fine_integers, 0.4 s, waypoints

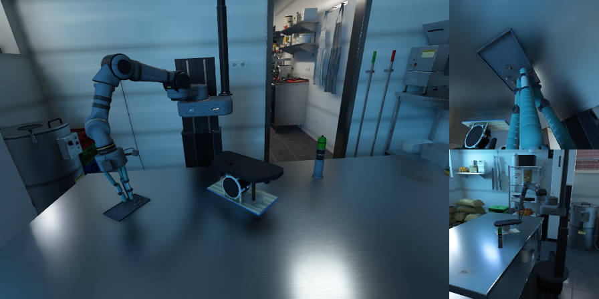R 532 -271 28, 6 19 -98, -31 -93 -20, 17. Base. Camera 1293 115 512, -93 2 -37, 4 100 -5
53244,-27149,2789,-29101,4656,-463,1708,0,0,0

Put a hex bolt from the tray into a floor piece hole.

53250,-27142,1502,-29109,4656,-477,1709,0,-3,0
